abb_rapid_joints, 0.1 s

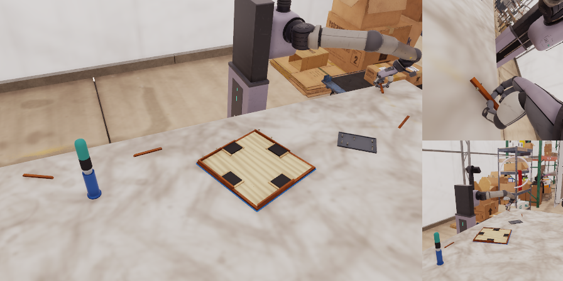R joints 98 42 50 56 -42 -96 -147, 478 -289 7, 0 1 -100, -86 51 1, 0, tips 15 31 89, 15 49 91, 5 38 53, -9 36 47. Torso joints 667. Base. Camera -853 -1494 914, 27 74 -61, 94 -35 0
MoveAbsJ [97.9,42.1,49.6,55.6,-42.5,-96.3,-147.4], vmax, fine, tool0;
g_MoveTo 0.0;
Set_thumb [15.0,31.0,89.4];
Set_index [15.3,48.8,91.2];
Set_middle [5.2,38.0,52.9];
Set_ring [-8.7,36.1,46.9];
Set_torso [667.1];
Set_base [0.0,0.0,0.0];

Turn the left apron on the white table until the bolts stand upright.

MoveAbsJ [99.4,40.0,49.0,57.8,-46.3,-98.7,-153.4], vmax, fine, tool0;
g_MoveTo 0.4;
Set_thumb [15.0,35.3,87.8];
Set_index [15.8,43.3,88.5];
Set_middle [5.2,38.0,52.8];
Set_torso [659.7];
Set_base [0.1,-0.1,0.0];
